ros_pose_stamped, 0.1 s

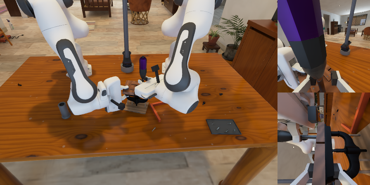R 445 -9 133, -40 92 0, 0 0 -100, 34. L 445 81 202, -77 -64 -3, -64 77 -6, 28. Camera 1118 3 669, -78 6 -63, 7 100 1
right_pose: {position: {x: 0.4454, y: -0.0089, z: 0.1328}, orientation: {x: -0.693, y: -0.144, z: 0.143, w: 0.692}}
right_gripper: {position: 0.0338}
left_pose: {position: {x: 0.4450, y: 0.0811, z: 0.2023}, orientation: {x: 0.223, y: -0.681, z: 0.259, w: 0.648}}
left_gripper: {position: 0.0282}

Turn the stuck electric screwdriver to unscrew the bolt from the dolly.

right_pose: {position: {x: 0.4459, y: -0.0098, z: 0.1328}, orientation: {x: -0.694, y: -0.144, z: 0.141, w: 0.691}}
right_gripper: {position: 0.0000}
left_pose: {position: {x: 0.4455, y: 0.0804, z: 0.2014}, orientation: {x: 0.170, y: -0.699, z: 0.212, w: 0.662}}
